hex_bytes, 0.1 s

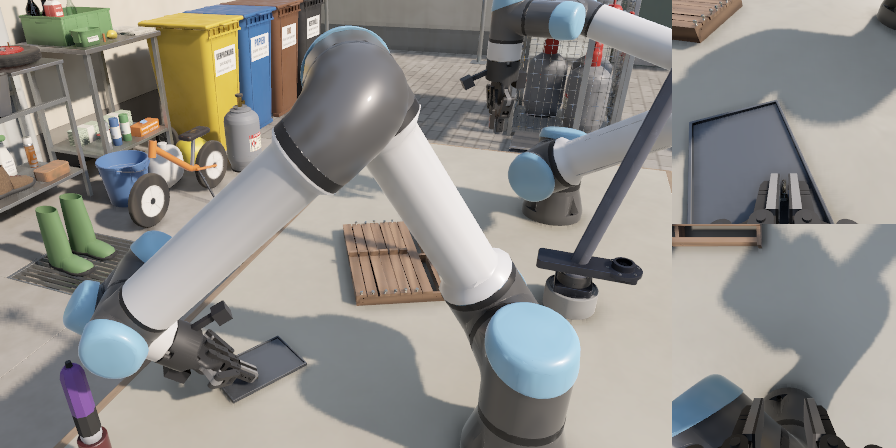R 382 431 1331, 1 100 0, -8 0 100, 30. L -169 665 731, 72 65 23, 31 0 -95, 6. Camera 1454, -1 47 88, 100 2 0

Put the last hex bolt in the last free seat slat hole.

800800800800800800A608347FC7DA800800800FFF
